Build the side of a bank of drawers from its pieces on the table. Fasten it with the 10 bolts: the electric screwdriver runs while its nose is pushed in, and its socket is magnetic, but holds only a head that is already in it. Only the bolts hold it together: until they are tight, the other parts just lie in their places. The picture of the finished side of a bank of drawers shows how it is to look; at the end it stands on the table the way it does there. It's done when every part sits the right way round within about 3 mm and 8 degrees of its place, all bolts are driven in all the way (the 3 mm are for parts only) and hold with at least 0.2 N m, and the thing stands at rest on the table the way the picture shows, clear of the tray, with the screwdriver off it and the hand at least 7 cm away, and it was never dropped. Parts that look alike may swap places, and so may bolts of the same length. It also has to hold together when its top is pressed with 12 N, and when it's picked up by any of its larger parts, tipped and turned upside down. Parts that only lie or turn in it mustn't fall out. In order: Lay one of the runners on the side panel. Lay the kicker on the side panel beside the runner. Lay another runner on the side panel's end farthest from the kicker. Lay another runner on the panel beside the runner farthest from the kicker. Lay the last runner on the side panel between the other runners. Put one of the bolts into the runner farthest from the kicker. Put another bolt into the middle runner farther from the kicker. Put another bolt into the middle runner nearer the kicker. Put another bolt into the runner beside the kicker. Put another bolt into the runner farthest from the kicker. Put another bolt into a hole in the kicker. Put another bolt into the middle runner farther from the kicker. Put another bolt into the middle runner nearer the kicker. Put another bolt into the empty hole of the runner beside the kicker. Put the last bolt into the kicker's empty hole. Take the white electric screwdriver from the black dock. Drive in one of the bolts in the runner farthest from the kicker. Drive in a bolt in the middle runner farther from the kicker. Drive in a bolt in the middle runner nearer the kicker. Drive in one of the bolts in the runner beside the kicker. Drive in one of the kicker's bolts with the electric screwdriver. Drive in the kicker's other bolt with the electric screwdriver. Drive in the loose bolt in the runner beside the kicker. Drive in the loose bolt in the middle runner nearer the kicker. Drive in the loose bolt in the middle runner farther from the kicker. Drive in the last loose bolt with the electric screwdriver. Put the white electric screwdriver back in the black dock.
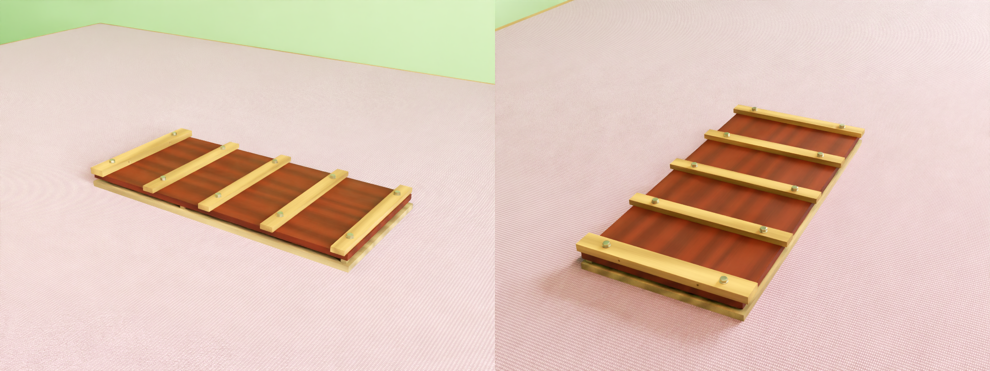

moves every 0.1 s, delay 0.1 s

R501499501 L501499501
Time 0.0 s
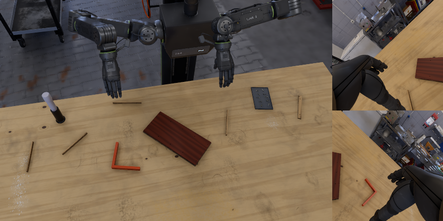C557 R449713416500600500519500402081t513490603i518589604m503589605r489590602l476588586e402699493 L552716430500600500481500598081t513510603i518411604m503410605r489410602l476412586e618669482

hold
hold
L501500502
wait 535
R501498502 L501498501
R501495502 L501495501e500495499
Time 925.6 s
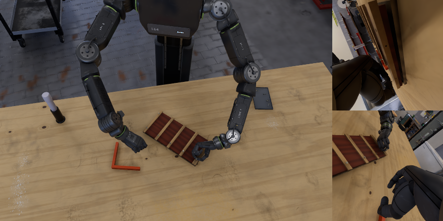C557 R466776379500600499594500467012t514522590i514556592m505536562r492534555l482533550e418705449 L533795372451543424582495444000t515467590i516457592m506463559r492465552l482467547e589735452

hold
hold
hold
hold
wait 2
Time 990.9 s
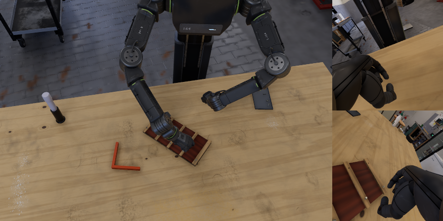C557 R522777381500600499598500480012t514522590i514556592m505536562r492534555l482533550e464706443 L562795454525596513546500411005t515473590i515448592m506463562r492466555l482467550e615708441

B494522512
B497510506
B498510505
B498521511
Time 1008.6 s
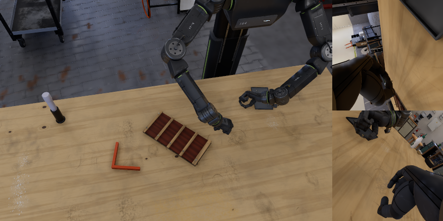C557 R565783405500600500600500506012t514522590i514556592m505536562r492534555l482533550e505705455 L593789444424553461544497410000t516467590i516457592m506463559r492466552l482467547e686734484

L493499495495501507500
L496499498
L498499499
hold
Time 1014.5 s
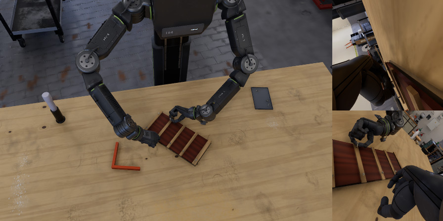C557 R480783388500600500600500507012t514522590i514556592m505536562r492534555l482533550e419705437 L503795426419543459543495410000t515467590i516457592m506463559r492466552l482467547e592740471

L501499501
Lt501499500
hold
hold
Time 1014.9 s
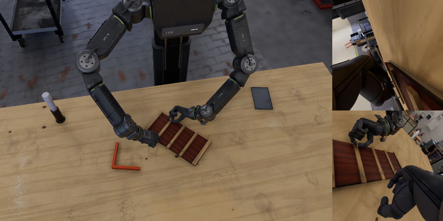C557 R480783388500600500600500507012t514522590i514556592m505536562r492534555l482533550e419705437 L503795426420543459543495410000t515467590i516457592m506463559r492466552l482467547e592740471

hold
hold
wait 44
B500500499
B500501498
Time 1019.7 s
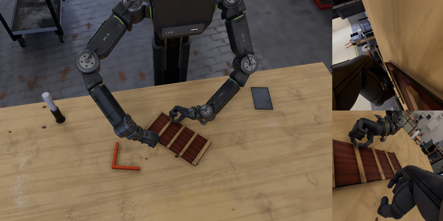C557 R480783388500600500600500507012t514522590i514556592m505536562r492534555l482533550e420705437 L503795426420543459543495410000t515467590i516457592m506463559r492466552l482467547e592740471

hold
hold
hold
hold
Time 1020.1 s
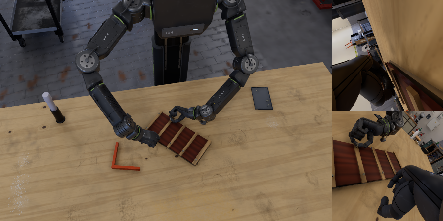C557 R480783388500600500600500507012t514522590i514556592m505536562r492534555l482533550e419705437 L503795426419543459543495410000t515467590i516457592m506463559r492466552l482467547e592740470

hold
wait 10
R501500501 L501500501
R501502501 L501502501
R501504501 L500504501e499505499
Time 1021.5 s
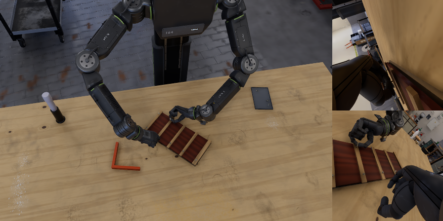C557 R480784388500600500600500507012t514522590i514556592m505536562r492534555l482533550e419705437 L503796426419543459543495410000t515467590i516457592m506463559r492466552l482467547e592740470

hold
hold
L501499501
hold
hold
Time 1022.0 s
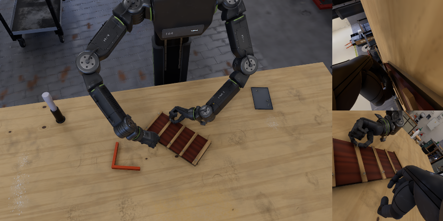C557 R480785388500600500600500507012t514522590i514556592m505536562r492534555l482533550e419706437 L503797426419543459543495410000t515467590i516457592m506463559r492466552l482467547e592741470

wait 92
Lt500499500
Li500502498
hold
Li500501499
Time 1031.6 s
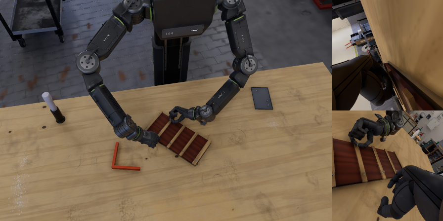C557 R480785388500600500600500507012t514522590i514556592m505536562r492534555l482533550e419706437 L503797426419543459543495410000t515467590i516457592m506463559r492466552l482467547e592741470

Lt500500499i500500501
Lt500501500i500499501
Lt500502500i500498500
Lt500504500i499495499
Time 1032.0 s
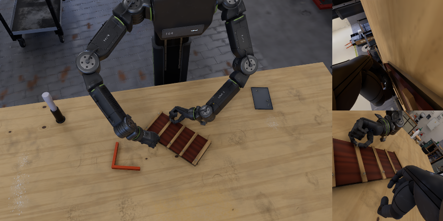C557 R480785388500600500600500507012t514522590i514557592m505536562r492534555l482533550e419706437 L503797426419543459543495410000t515468590i516456592m506463559r492466552l482467547e592741470

Lt500506500i499492499m500500502r500500502l500500501
Lt500504500l500500502
Lm500500502r500501502
Lm500500502r500501502
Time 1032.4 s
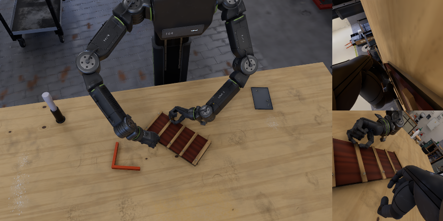C557 R480785388500600500600500507012t514522590i514556592m505536562r492534555l482533550e419706437 L503797426419543459543495410005t515473590i515449591m506463561r492466554l482467549e592741470

Ll500500501
hold
hold
hold
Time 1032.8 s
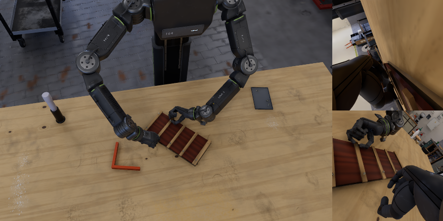C557 R480785388500600500600500507012t514522590i514556592m505536562r492534555l482533550e419706437 L503797426419543459543495410005t515473590i515448591m506463562r492467555l482467550e592741470

hold
hold
hold
hold
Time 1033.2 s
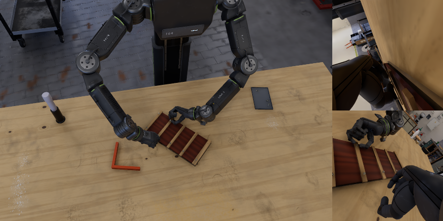C557 R480785388500600500600500507012t514522590i514556592m505536562r492534555l482533550e419706437 L503797426419543459543495410005t515473590i515448591m506463562r492467555l482467550e592741470

hold
hold
hold
hold
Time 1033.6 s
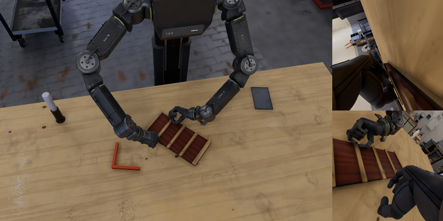C557 R480785388500600500600500507012t514522590i514556592m505536562r492534555l482533550e419706437 L503797426419543459543495410005t515473590i515448591m506463562r492467555l482467550e592741470

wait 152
L501496501
L501492502
L504488503501499498500
L508486505503499496500
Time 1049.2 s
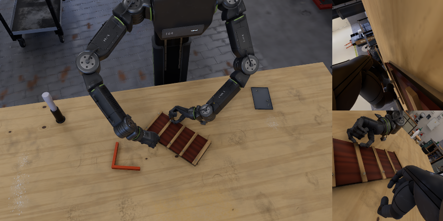C557 R480785388500600500600500507012t514522590i514556592m505536562r492534555l482533550e419706437 L503795426420543459543495410005t515473590i515448591m506463562r492467555l482467550e593741470

L514487508506498493500
L520490511508497490500
L525494514510497486500
L528498515512496484500
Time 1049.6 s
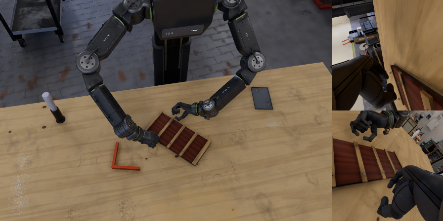C557 R480785388500600500600500507012t514522590i514556592m505536562r492534555l482533550e419706437 L509792429426554460546497411005t515473590i515448591m506463562r492467555l482467550e600736469

L530500516513496483500
L531500516513496483500
L532500515513496483500
L531500515513496482500
